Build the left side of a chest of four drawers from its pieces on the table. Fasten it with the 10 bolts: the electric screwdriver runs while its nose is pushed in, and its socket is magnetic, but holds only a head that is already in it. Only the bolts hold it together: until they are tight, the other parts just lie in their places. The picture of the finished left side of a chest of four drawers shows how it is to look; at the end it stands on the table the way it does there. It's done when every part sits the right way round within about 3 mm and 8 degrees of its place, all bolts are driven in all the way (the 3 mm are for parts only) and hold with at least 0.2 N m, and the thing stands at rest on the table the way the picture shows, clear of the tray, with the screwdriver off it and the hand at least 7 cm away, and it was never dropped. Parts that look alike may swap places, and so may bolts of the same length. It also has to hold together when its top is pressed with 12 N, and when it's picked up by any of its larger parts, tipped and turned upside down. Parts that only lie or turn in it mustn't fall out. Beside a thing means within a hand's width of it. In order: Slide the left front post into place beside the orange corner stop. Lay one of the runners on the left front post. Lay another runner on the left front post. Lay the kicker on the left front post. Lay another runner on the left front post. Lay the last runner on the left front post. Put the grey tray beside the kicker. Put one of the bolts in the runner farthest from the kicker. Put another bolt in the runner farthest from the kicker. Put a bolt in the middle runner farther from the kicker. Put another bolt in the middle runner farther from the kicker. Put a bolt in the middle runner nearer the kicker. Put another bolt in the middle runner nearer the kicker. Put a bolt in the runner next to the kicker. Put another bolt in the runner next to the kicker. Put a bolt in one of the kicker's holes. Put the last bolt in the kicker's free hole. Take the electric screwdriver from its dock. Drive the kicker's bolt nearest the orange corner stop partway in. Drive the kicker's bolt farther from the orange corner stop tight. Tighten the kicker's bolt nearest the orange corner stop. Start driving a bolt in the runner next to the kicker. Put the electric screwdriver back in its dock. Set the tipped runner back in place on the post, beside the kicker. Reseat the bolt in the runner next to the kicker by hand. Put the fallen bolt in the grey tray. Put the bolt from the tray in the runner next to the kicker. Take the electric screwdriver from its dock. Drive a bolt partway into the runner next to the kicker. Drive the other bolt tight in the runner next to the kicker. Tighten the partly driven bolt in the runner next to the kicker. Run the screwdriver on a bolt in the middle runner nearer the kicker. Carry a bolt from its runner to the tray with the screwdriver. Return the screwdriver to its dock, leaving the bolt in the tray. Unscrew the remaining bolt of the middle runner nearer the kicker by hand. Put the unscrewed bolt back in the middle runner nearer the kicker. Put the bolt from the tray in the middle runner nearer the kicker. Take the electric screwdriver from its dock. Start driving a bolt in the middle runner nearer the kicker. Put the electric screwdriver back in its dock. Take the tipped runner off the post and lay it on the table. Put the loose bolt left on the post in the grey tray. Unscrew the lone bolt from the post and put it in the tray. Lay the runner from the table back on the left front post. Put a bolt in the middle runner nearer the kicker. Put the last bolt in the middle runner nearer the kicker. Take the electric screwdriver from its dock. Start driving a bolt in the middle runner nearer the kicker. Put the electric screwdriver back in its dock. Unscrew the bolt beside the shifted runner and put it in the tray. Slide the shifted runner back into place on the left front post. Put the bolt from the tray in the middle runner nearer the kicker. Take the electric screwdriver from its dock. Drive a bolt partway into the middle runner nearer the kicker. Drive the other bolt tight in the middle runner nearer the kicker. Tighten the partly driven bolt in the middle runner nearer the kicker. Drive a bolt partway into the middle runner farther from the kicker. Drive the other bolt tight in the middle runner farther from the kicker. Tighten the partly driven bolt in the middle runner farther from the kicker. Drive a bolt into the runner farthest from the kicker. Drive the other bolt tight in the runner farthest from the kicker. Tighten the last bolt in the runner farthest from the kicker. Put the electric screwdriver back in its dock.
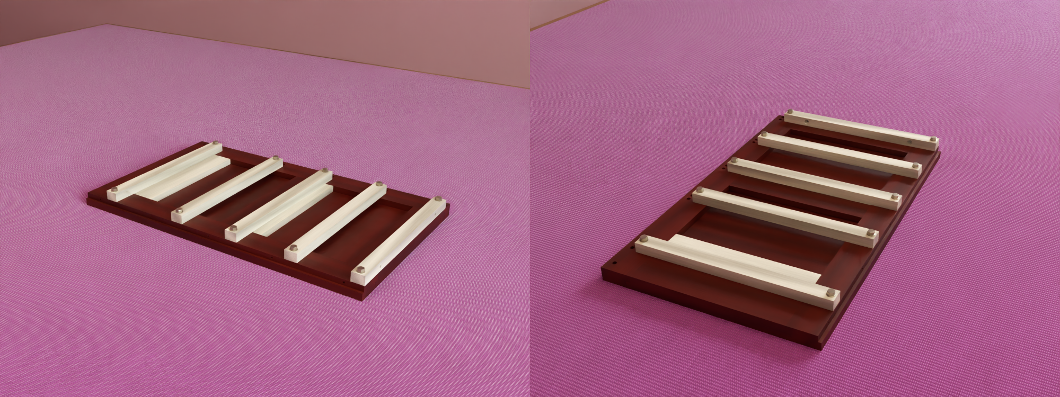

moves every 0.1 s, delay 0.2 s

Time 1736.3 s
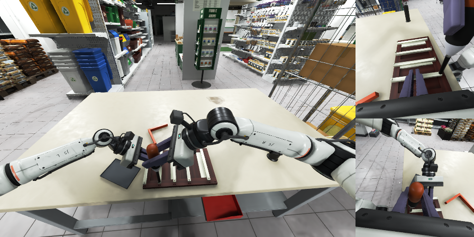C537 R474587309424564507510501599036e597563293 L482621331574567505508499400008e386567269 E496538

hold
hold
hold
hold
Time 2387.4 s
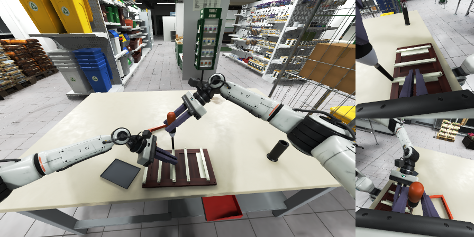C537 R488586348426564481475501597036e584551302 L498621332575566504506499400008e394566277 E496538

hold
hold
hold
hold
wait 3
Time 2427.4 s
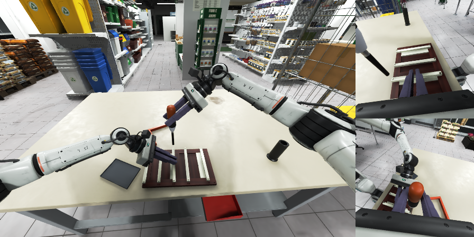C537 R488577348426564481475501597036e584547303 L497621332575566504506499400008e394566277 E496538

R500491500 L496508498
R501488501 L496507498
R501486501
R500485501 L496506498
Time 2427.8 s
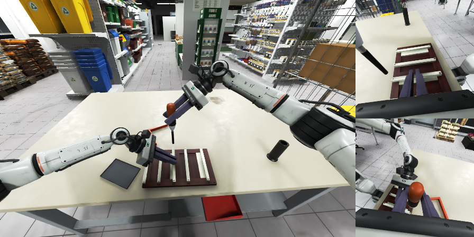C537 R488575348426564481475501597036e584546303 L497621332575566504506499400008e393566277 E496538

R499485501 L497505499
R500486500 L497504499
R500489500
R500491500 L497503499
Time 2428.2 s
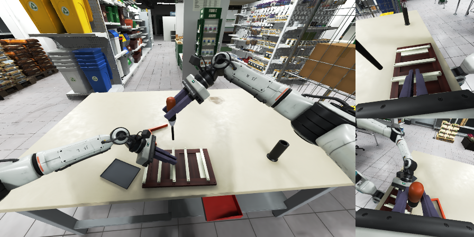C537 R488568348426564481475501597036e583543303 L497621331574567503506499400008e393566277 E496538

R500493500
R500495500 L498502499
L499501499
hold
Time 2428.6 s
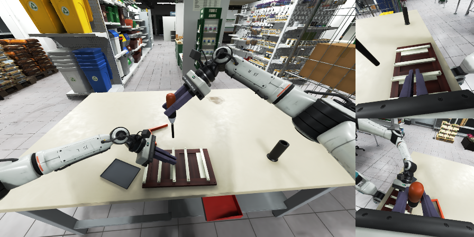C537 R488565348426564481476501597036e583541304 L497621331574567503506499400008e393565277 E496538

L499500499
L499499499
hold
L500498500
L500499500
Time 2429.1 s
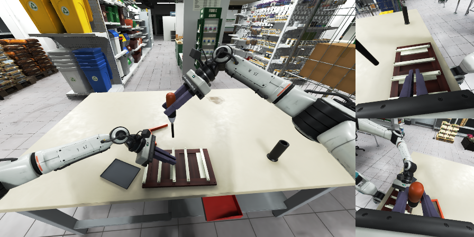C537 R488564348426564481475501597036e582541304 L496621331573568503506498400008e393565277 E496538

L500498500
hold
L501497500
L500497500
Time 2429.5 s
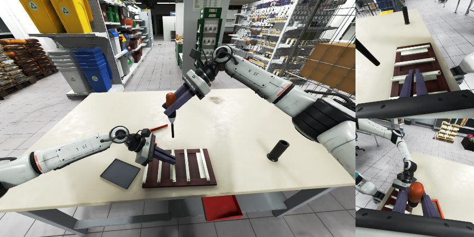C537 R488565348426564481475501597036e582541304 L496620331573568503506498400008e393565277 E496538

L500497500
L500497500
L500497500
L500496500
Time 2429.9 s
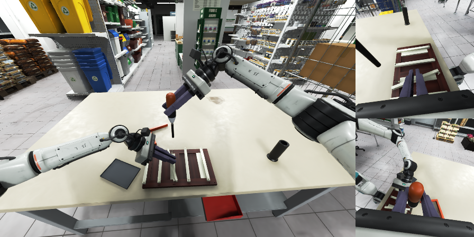C537 R488565348426564481475501597036e582541304 L496619331573568503506498400008e393564277 E496538

L500495500
L500495499
L500495499
hold
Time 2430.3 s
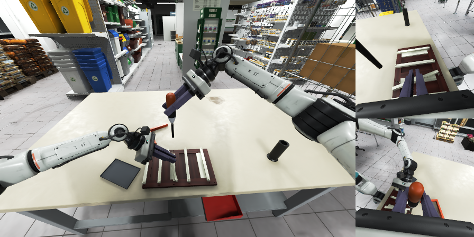C537 R488565348426564481475501597036e582541304 L496617331573568503506498400008e393563277 E496538

hold
hold
hold
hold
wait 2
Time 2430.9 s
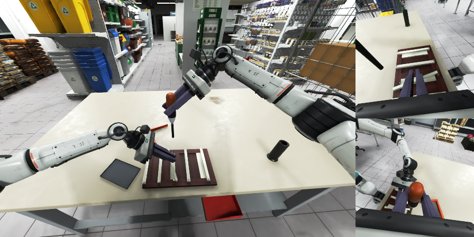C537 R488565348426564481475501597036e582541304 L496616331573568503506498400008e392563277 E496538

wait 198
E489500
E470500
E452500
E452500
hold
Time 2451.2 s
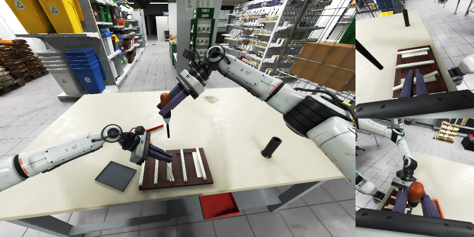C537 R483565347427564478471501596036e579541307 L492616331573568506510498401008e390563272 E492538

hold
hold
hold
hold
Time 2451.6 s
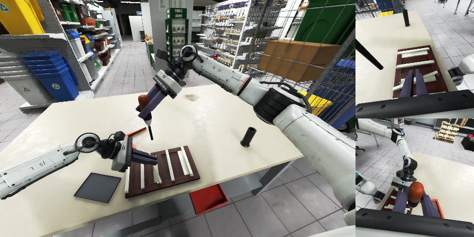C538 R465563341431564467457501590036e566539316 L476615327572568517525498403008e384562254 E484538

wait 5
R501499500 L500499500
R509498501500502500500 L496491499
R520497503500504500500 L491481498
R534496507500506500500 L486471496
R543495509500507500500 L484464495
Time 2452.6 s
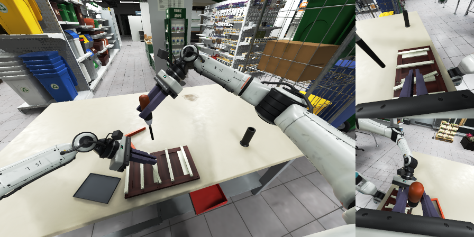C538 R467563342431565468459501591036e567540316 L474612326571568517525498403008e384561253 E484538

R549494509500508500500 L486469496
R551494509499508500500 L491479497
R551495509499508500500 L496490498
R550495509500508500500
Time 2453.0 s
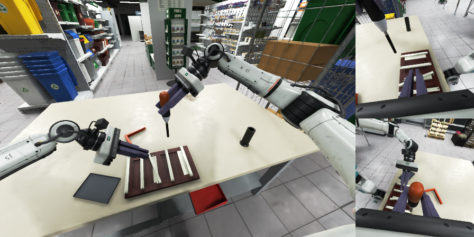C538 R486561345427564477470500595036e584541313 L468599325571568518525499403008e379555249 E484538

R551495509500508500500e536496480
R551495509500508500500 L500500500
R551495509500508499500
R551495509500508499500
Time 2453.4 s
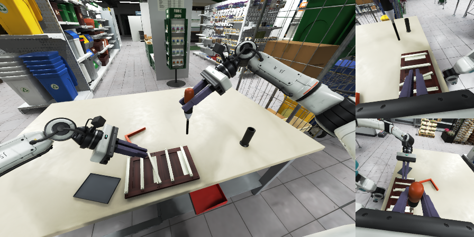C538 R508560349424564486482501598036e601541304 L467597324571568517525498403008e378554249 E484538

R551494509500508500500
R551495509500509500500
R551495510499509500500
R551494510500508500500
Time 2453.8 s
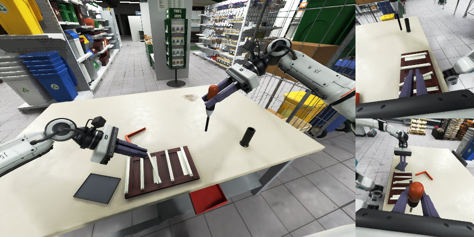C538 R530558352423564496495500600036e613540294 L467598324571568517525498403008e378554249 E484538

R551495509500508499500
R552495509500509499500
R552495509500509500500
R552495509500509500500
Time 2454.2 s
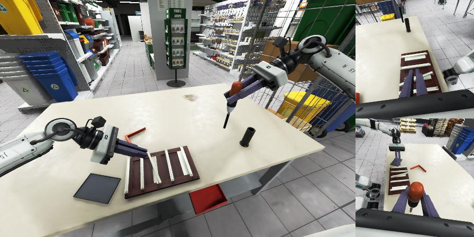C538 R553556356424565506508501600036e621539285 L467598324571568517525498403008e378554249 E484538

R551495509500509500500
R550496509500508500500
R544500508500507499500
R535504507500506499500
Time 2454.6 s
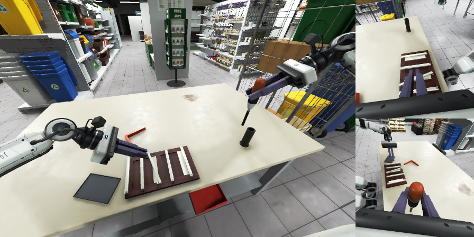C538 R576554360425564516521501598036e625538279 L467598324571568517525498403008e378554249 E484538

R521509504500504500500
R509512502
R502508500
R500502500500500499500
